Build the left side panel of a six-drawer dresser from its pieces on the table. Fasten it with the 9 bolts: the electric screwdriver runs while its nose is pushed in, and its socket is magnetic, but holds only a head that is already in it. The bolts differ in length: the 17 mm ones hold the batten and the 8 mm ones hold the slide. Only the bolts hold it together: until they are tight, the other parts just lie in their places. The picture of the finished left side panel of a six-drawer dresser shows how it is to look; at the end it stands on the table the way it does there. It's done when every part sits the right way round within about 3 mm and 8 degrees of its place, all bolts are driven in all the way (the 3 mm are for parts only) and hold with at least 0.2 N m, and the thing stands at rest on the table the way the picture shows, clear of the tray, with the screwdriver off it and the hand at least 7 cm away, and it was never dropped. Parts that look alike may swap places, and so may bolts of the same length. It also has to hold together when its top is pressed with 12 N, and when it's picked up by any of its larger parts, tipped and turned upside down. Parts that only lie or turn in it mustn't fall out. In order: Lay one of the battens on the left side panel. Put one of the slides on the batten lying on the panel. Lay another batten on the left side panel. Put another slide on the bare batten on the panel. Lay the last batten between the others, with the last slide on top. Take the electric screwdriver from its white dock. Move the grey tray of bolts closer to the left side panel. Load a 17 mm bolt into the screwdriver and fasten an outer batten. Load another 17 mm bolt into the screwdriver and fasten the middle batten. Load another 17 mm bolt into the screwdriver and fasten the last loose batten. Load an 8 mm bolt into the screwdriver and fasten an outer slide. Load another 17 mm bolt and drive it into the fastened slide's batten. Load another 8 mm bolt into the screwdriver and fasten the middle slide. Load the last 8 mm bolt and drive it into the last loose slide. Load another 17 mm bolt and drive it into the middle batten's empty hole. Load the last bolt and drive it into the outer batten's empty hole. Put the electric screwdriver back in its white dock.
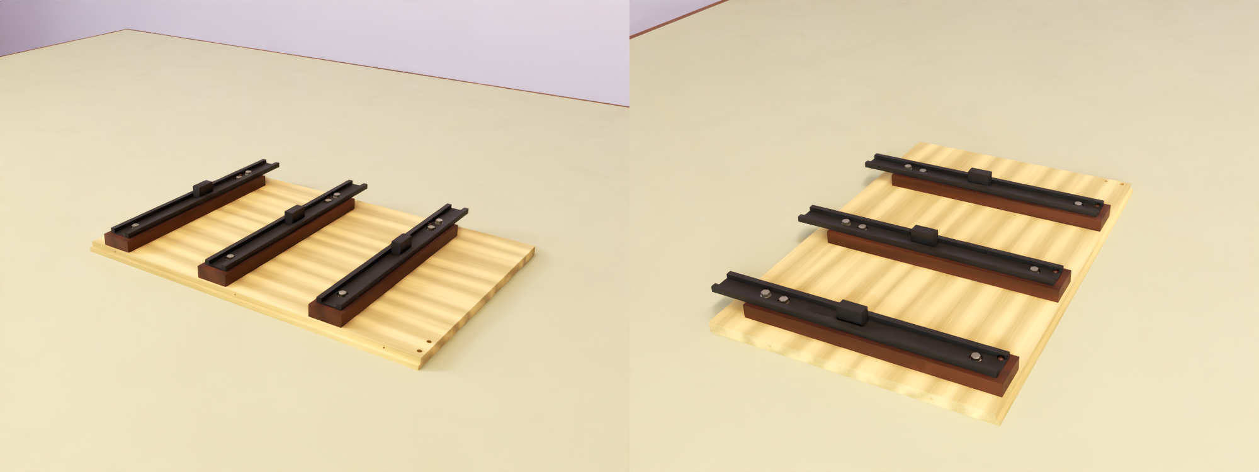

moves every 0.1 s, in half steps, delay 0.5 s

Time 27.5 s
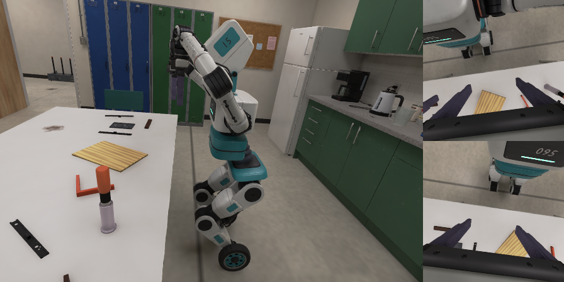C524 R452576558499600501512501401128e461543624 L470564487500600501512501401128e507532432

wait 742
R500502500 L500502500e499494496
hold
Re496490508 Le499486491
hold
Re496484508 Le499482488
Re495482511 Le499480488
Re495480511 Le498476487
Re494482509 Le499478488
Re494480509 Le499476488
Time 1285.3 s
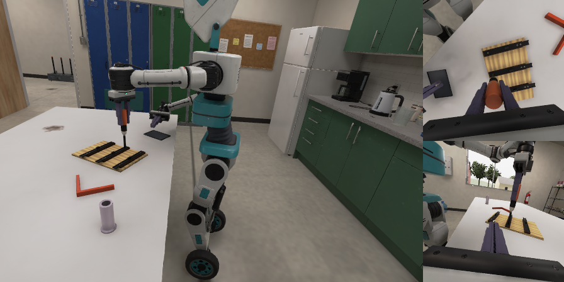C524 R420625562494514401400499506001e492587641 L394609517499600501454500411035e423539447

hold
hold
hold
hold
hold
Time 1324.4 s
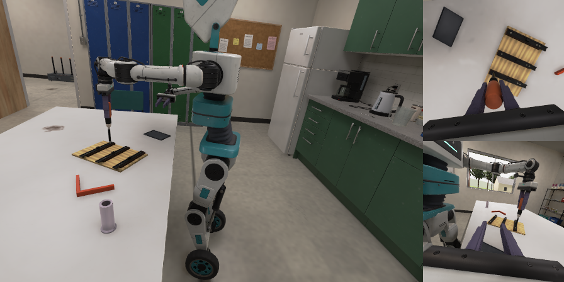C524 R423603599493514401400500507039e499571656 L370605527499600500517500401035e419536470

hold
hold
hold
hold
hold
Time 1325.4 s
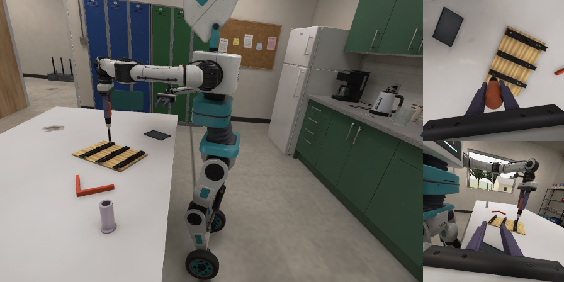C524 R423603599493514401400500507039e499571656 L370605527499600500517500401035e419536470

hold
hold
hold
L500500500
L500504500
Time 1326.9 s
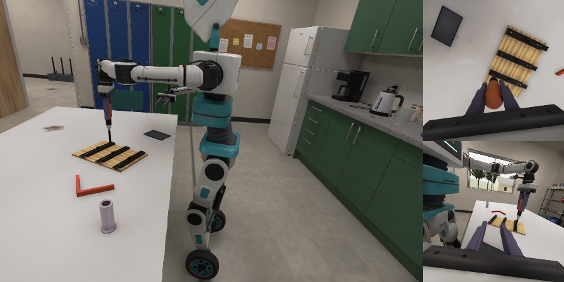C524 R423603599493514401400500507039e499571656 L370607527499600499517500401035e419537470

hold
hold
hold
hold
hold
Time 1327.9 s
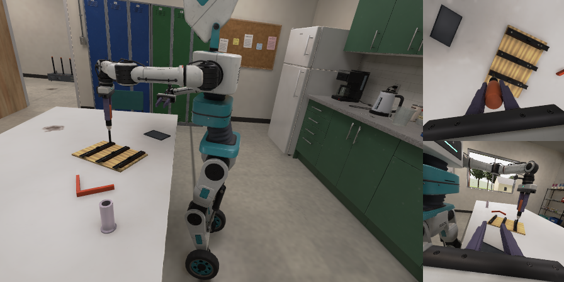C524 R423603599493514401400500507039e499571656 L370608527499600499517499401035e419538470

hold
hold
hold
hold
hold
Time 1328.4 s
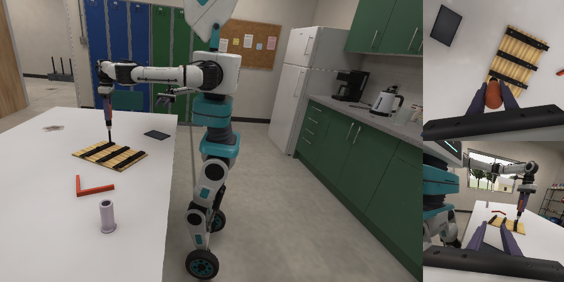C524 R423603599493514401400500507039e499571656 L370608527499600499517500401035e419538470

hold
hold
hold
hold
hold
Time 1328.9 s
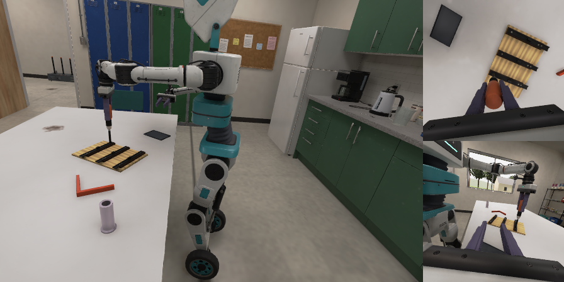C524 R423603599493514401400500507039e499571656 L370608527499600499517500401035e419538470

hold
hold
hold
hold
hold
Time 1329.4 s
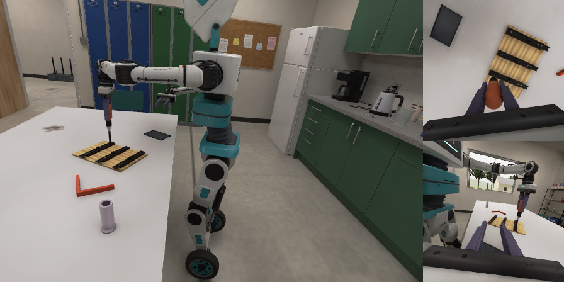C524 R423603599493514401400500507039e499571656 L370608527499600499517500401035e419538470

hold
L500508500
L500512500
L500514500
L500514500
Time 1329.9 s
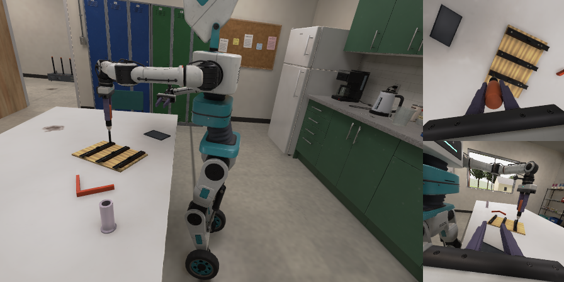C524 R423603599493514401400500507039e499571656 L370609527499600499517500401035e419538470

L500514500
hold
hold
hold
hold
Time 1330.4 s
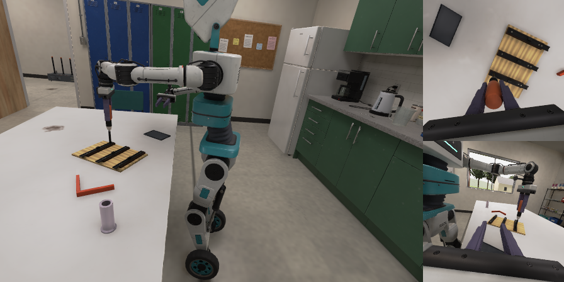C524 R423603599493514401400500507039e499571656 L370609527499600499517500401035e419538470

hold
hold
hold
hold
hold
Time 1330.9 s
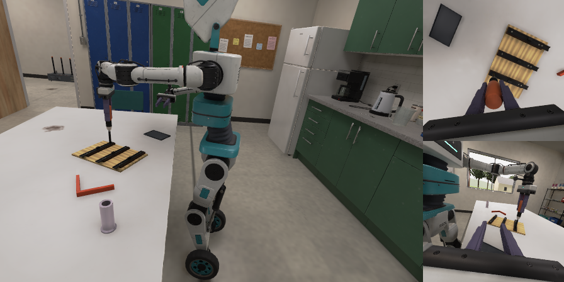C524 R423603599493514401400500507039e499571656 L370609527499600499517499402035e419539470

hold
hold
hold
hold
hold
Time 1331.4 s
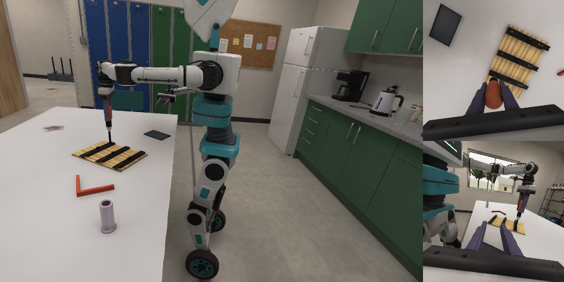C524 R423603599493514401400500507039e499571656 L370609527499600499517500402035e419539470

hold
hold
hold
hold
hold
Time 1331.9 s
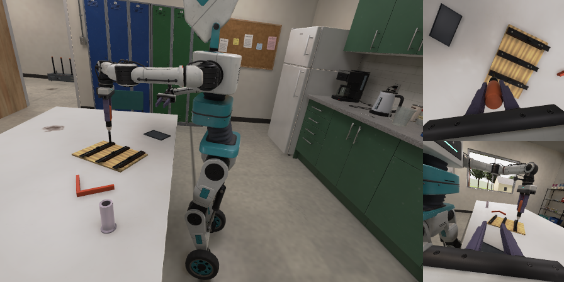C524 R423603599493514401400500507039e499571656 L370609527499600499518500402035e419539470

hold
hold
hold
hold
hold
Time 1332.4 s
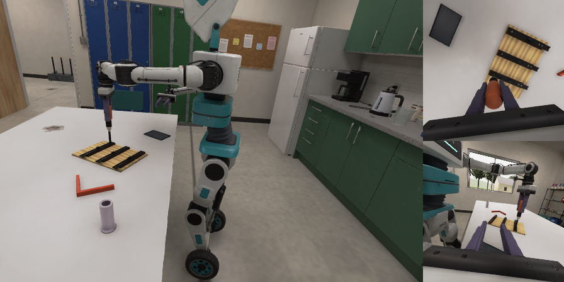C524 R423603599493514401400500507039e499571656 L370609527499600499517500402035e419539470

hold
hold
hold
hold
hold
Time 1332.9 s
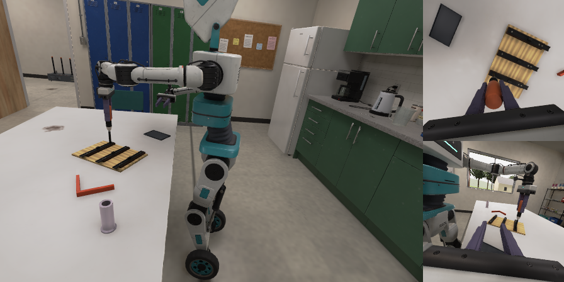C524 R423603599493514401400500507039e499571656 L370609527499600499517500402035e419539470

hold
hold
hold
hold
hold
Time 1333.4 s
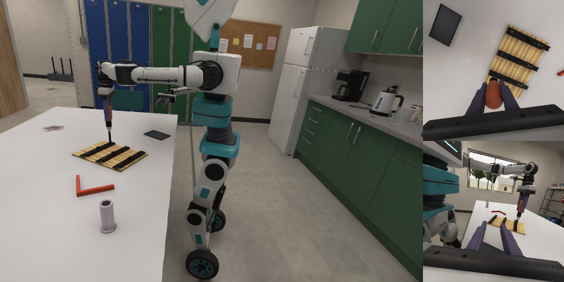C524 R423603599493514401400500507039e499571656 L370609527499600499517500402035e419539470

hold
hold
hold
hold
hold
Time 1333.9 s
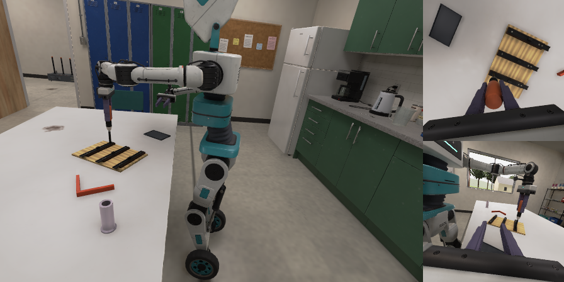C524 R423603599493514401400500507039e499571656 L370609527499600499517500402035e419539470

hold
hold
hold
hold
hold
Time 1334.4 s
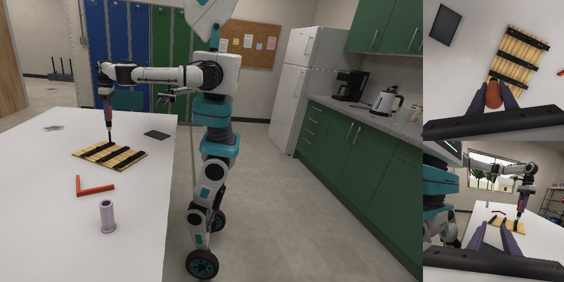C524 R423603599493514401400500507039e499571656 L370609527499600499517500402035e419539470

hold
hold
hold
hold
hold
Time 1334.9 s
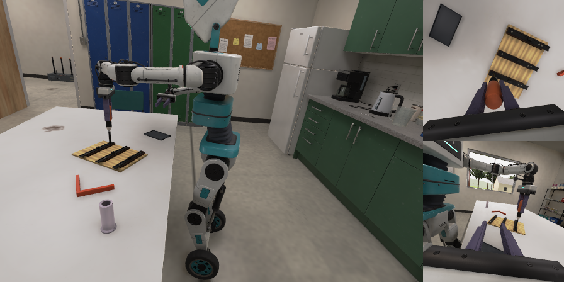C524 R423603599493514401400500507039e499571656 L370609527499600499517500402035e419539470

hold
hold
hold
hold
hold
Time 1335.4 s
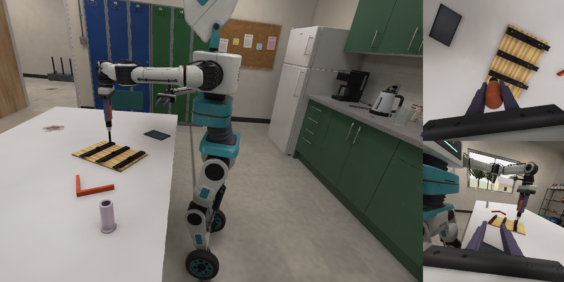C524 R423603599493514401400500507039e499571656 L370609527499600499517500402035e419539470

hold
hold
hold
hold
hold
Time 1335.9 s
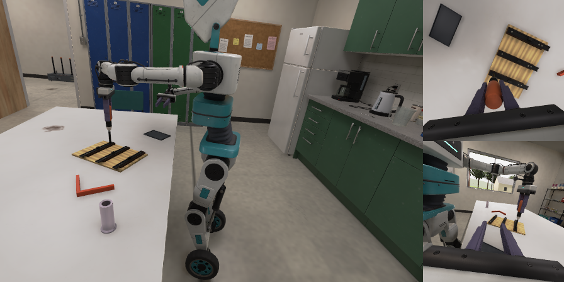C524 R423603599493514401400500507039e499571656 L370609527499600499517500402035e419539470

hold
hold
hold
hold
hold
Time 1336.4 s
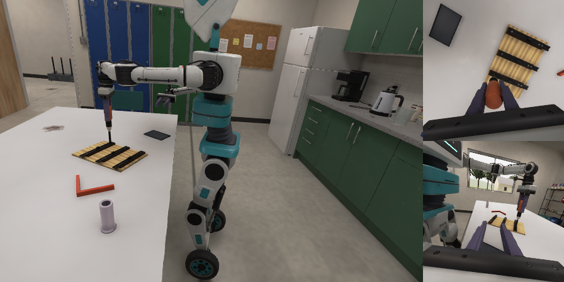C524 R423603599493514401400500507039e499571656 L370609527499600499517500402035e419539470

hold
hold
hold
hold
hold
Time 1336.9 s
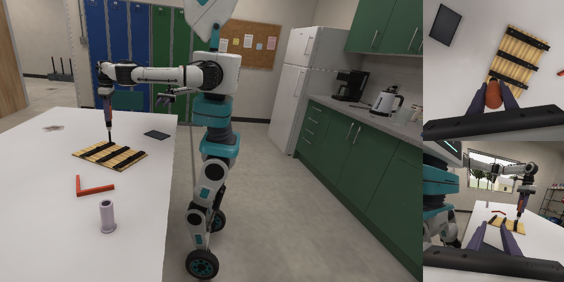C524 R423603599493514401400500507039e499571656 L370609527499600499517500402035e419539470

L500510500
L500508500
L500506500500496500500
L500502500500494500500
L500496500502494499500
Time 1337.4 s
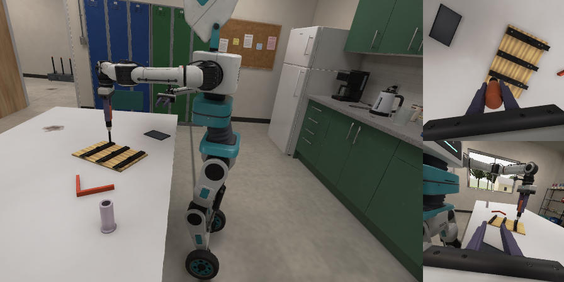C524 R423603599493514401400500507039e499571656 L370609527499600499517500402035e419539470

L500486500502496499500
L501470502
L502448503500498500500e499470498
Re497498499 L503450501
L499464498
